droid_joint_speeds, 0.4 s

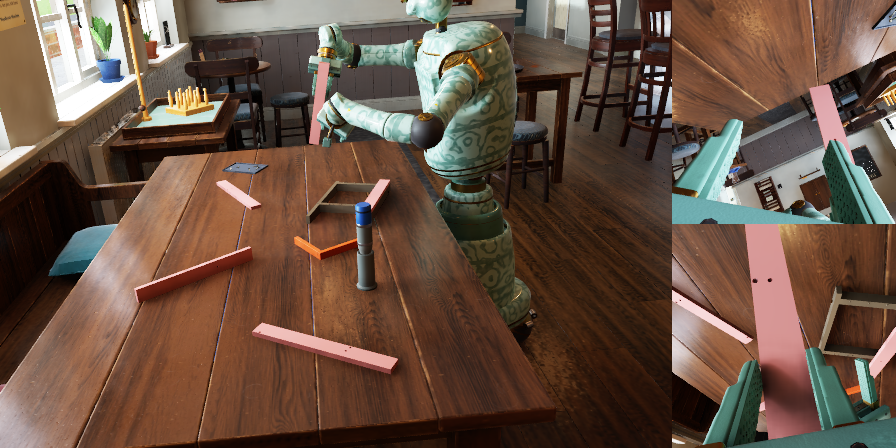R joints 97 35 -66 111 116 -97 18, 509 -53 290, 25 46 -85, -97 12 -22, 34. L joints 66 57 -56 111 131 -65 -72, 482 127 198, 6 -84 -54, 78 -30 55, 62. Torso joints 253. Base. Camera 568 2024 683, -4 -92 -39, -100 7 -6

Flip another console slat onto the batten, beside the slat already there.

[-1.07, 0.15, 0.45, 0.64, -1.33, 1.15, -0.54, 0.78, 0.00, 0.00, 0.00, 0.00, 0.00, 0.00, 0.00, 0.44, 0.000, 0.000, 0.000, 0.000]
